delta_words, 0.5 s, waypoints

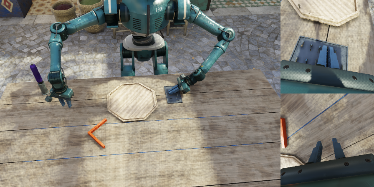R -411 952 768, 0 100 0, -97 0 26, 30. L 202 1045 951, -76 64 -8, -10 0 99, 6. Base. Camera 1064, 0 75 67, 100 0 0

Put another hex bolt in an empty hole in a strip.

R right 0 L left 24 up 29 near 2 tipaway 6 ccw 1 tipright 14 close 6 B500500500
